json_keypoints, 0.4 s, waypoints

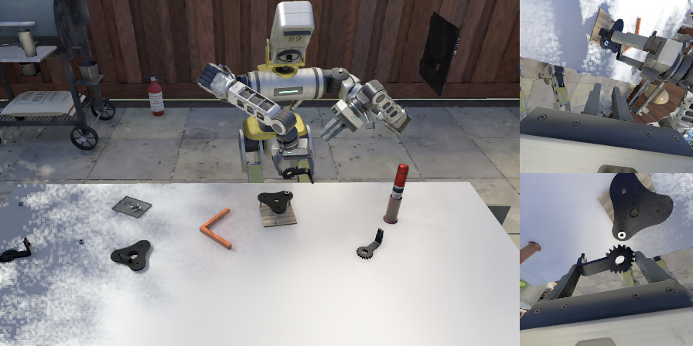R 489 -60 916, -11 26 -96, -40 -89 -20, 97. L 423 52 1003, 0 -72 -69, 18 -68 71, 21. Base. Camera 1549 -380 1685, -80 15 -58, 18 98 1
{"right": {"points": [502.0, -92.1, 1031.1, 512.6, -7.9, 927.9, 465.8, -112.9, 904.2]}, "left": {"points": [423.5, 138.2, 1085.8, 426.7, 37.8, 1017.0, 419.5, 65.7, 988.1]}, "base": [0.0, 0.0, 0.000]}

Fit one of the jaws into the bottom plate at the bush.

{"right": {"points": [521.9, -89.5, 1025.9, 552.1, -54.0, 902.9, 457.0, -103.0, 912.4]}, "left": {"points": [423.6, 138.2, 1086.4, 426.6, 37.8, 1017.7, 419.5, 65.6, 988.8]}, "base": [0.0, -0.1, 0.000]}
